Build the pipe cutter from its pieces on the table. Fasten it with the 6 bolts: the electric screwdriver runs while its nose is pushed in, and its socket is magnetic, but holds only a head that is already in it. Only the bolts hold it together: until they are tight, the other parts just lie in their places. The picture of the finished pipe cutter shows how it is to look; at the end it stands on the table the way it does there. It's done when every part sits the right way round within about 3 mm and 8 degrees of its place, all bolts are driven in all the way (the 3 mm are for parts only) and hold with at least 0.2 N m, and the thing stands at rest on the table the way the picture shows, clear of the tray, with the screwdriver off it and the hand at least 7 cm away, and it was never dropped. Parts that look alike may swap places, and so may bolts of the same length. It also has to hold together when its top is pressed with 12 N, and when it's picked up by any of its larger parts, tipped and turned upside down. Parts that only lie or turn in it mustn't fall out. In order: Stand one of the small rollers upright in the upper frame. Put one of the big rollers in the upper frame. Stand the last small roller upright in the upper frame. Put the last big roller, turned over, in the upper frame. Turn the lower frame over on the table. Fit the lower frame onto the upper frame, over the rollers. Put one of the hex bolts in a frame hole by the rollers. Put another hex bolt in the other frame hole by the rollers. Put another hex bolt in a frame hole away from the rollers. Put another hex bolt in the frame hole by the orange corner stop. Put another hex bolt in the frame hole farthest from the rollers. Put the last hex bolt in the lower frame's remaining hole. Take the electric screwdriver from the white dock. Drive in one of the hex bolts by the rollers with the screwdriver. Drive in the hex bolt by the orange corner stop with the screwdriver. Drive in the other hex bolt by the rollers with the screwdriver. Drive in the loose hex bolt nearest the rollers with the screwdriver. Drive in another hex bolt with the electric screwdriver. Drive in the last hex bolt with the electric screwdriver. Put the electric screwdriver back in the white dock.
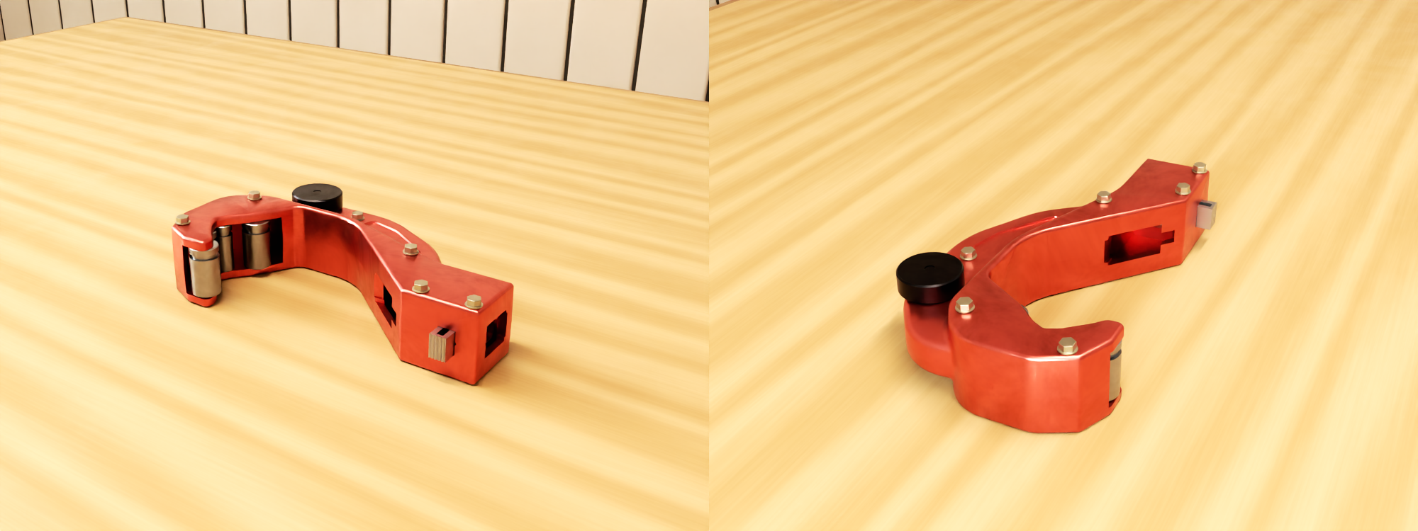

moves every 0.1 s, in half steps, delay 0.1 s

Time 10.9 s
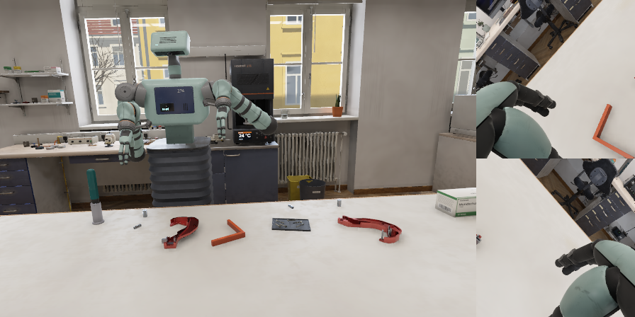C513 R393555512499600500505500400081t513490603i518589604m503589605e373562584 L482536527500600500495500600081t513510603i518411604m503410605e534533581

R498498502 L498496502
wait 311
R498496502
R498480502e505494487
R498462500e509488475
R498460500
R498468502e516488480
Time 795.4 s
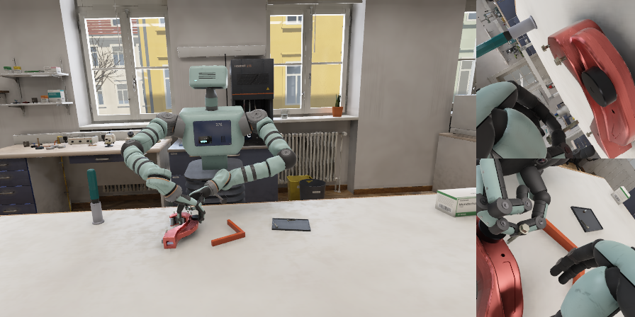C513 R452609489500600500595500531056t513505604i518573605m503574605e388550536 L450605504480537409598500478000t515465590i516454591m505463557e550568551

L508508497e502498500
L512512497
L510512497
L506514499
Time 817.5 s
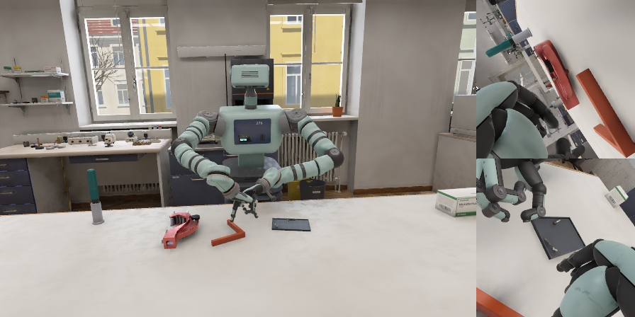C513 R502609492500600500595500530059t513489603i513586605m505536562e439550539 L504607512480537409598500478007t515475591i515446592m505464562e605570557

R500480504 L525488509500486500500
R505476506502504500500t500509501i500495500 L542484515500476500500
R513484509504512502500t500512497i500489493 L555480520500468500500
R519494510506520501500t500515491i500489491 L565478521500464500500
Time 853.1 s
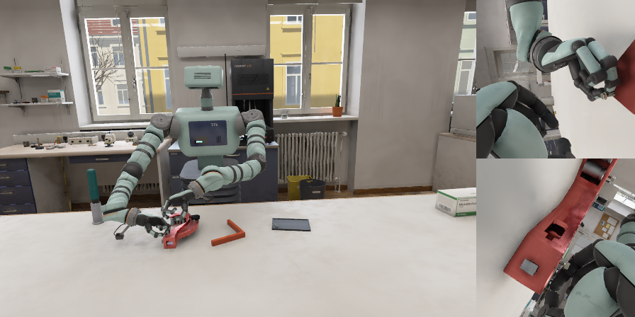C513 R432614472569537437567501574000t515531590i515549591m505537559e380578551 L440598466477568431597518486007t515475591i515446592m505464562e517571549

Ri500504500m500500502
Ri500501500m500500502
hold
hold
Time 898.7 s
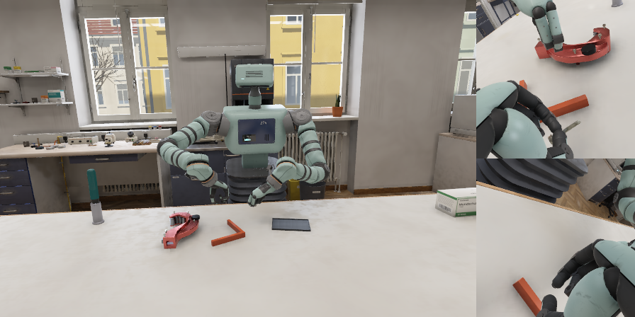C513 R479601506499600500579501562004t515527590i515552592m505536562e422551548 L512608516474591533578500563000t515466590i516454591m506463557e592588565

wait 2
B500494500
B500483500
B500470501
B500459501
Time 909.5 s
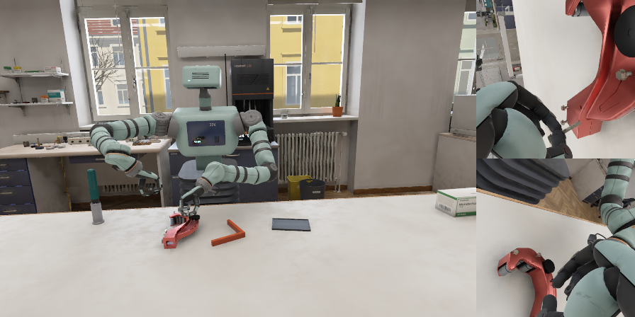C513 R416585498508599494581497558004t515527590i515552592m505536562e355532544 L449605488499568427600498498000t515466590i516454591m506463557e531584559

R529436455483516476500e508524497 L483490496478514502500
R539474454481516474500 L482490498476512505500
R549520453481516474500 L480490498476512505500
R555556452481514476500 L479490496478514502500
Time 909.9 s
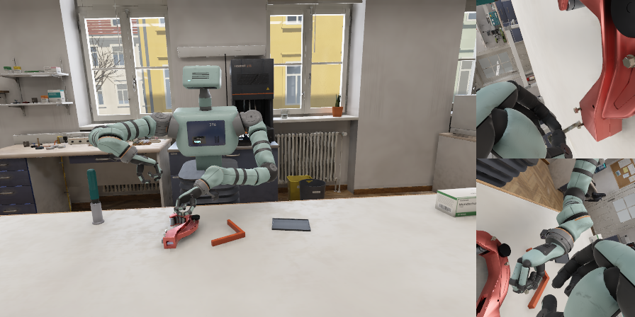C513 R422572487525595481586488550004t515527590i515552592m505536562e356536543 L445603486490554417599499488000t515466590i516454591m506463557e531585560

R554576460482512480500 L482498498480512502500t501499500
R551582472484512484500 L486504499482510504500
R544580481487510487500 L494512503
R537572486489508489500 L500516502
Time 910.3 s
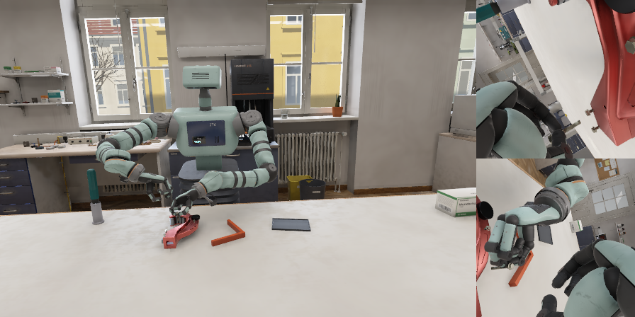C513 R434587478536587468588480544004t515527590i515552592m505536562e362550542 L440603485482541411598499479000t515466590i516454591m506463557e531585560

R523554491 L502510504
R508534497496502498500
R502516502
hold
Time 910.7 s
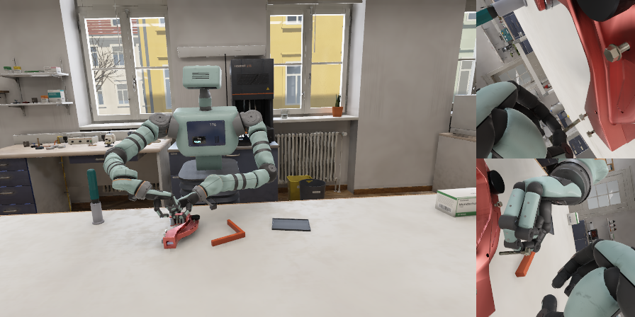C513 R438599475539584462588478542004t515527590i515552592m505536562e367559543 L440605485481540410598499479000t515466591i516455591m506463557e531586561

hold
Lt500498499
hold
hold
hold
L500496502
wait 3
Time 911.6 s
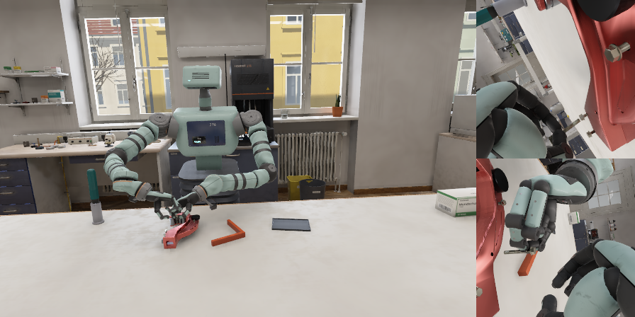C513 R439600475539583462588478542004t515527590i515552592m505536562e367560543 L440605485481540410598499479000t515466591i516455591m506463557e531586560

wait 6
Lt499498499
hold
hold
hold
Lt500498499
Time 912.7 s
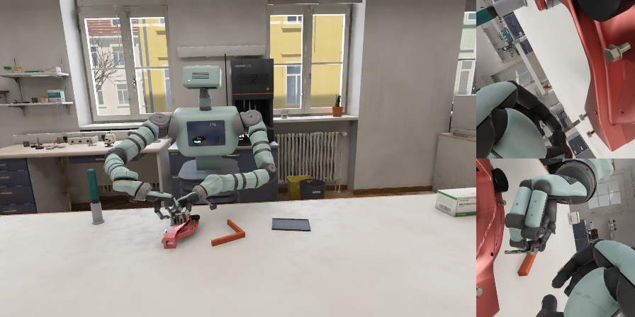C513 R439600475539583462588478542004t515527590i515552592m505536562e367560543 L440605485481540410598499479000t515466590i516454591m506463557e531586560

hold
hold
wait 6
L502500502
L502506502
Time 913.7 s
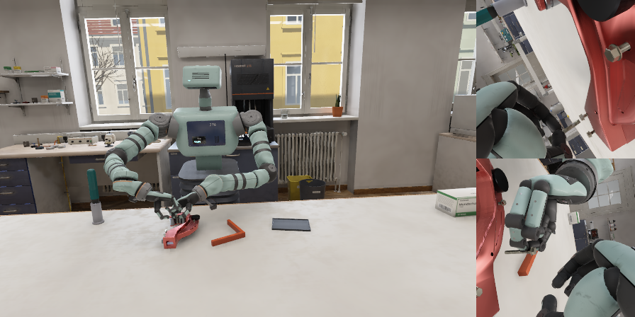C513 R439600475539583462588478542004t515527590i515552592m505536562e367560543 L440605485481540410598499479000t515466590i516454591m506463557e531586560

L502510504
L502512504
L502510502
L502506500
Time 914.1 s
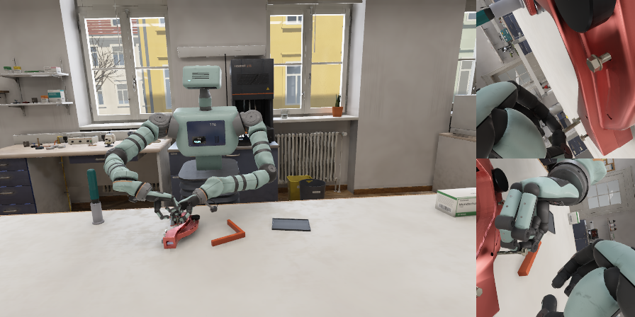C513 R439600475539584462588478542004t515527590i515552592m505536562e367560543 L441608485481540410598499479000t515466590i516454591m506463557e530586561

L502502500
hold
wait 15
Lt501498498
hold
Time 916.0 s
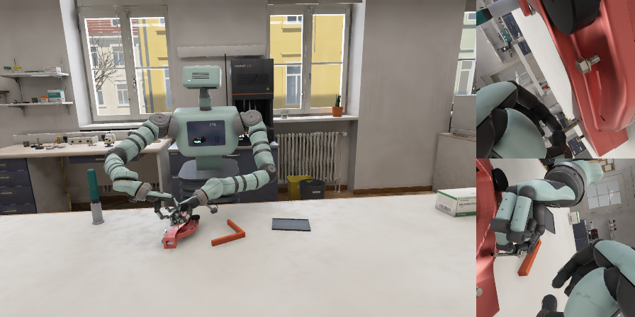C513 R439600475539583462588478542004t515527590i515552592m505536562e367560543 L441609485481540410598499479000t515466590i516454591m506463557e530586561

hold
hold
hold
hold
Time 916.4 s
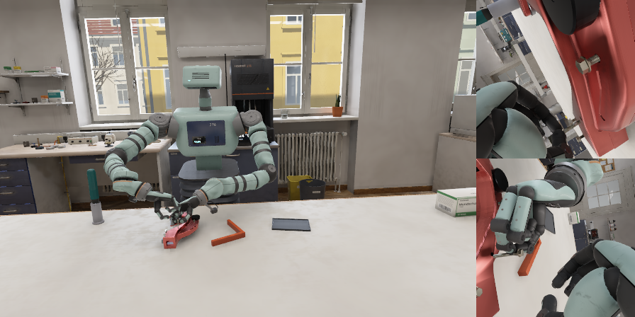C513 R439600475539583462588478542004t515527590i515552592m505536562e367560543 L441609485481540410598499479000t515466590i516454591m506463557e530586561

hold
hold
L496496504
L494496505
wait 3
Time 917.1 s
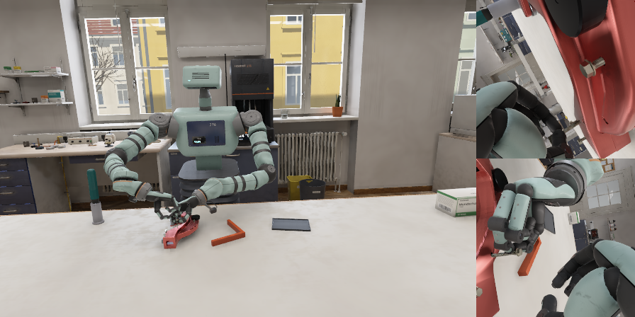C513 R439600475539583462588478542004t515527590i515552592m505536562e367560543 L440609485481540410598499479000t515466590i516454591m506463557e530587561

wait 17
Lt500498499
hold
hold
hold
hold
hold
hold
hold
hold
L502498504
L504500504
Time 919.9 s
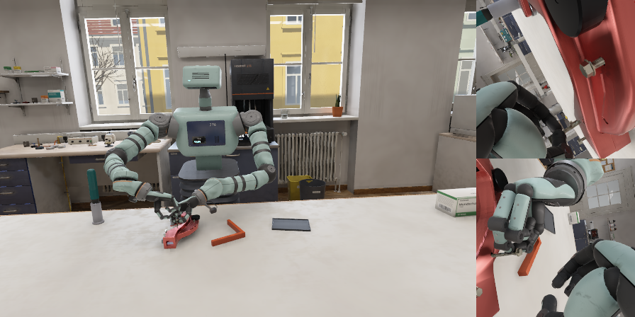C513 R439600475539583462588478542004t515527590i515552592m505536562e367560543 L440609485481540410598499479000t515466590i516454591m506463557e530587561

L506500503
hold
L502498504
hold
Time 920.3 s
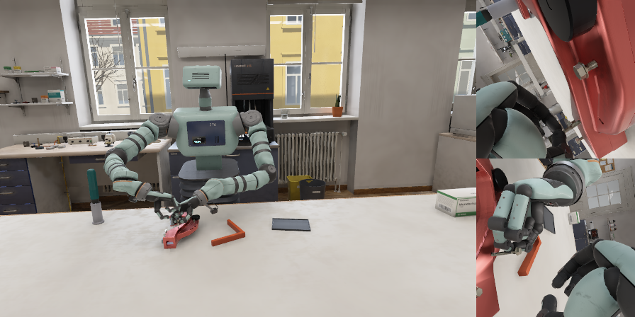C513 R439600475539584462588478542004t515527590i515552592m505536562e367560543 L441610486481540410598499479000t515466590i516454591m506463557e530587562

L500500502
hold
hold
hold
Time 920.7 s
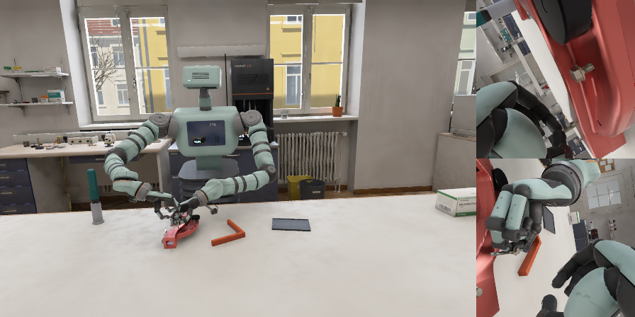C513 R439600475539583462588478542004t515527590i515552592m505536562e367560543 L441610486481540410598499479000t515466590i516454591m506463557e530587562

hold
hold
hold
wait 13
L500498502
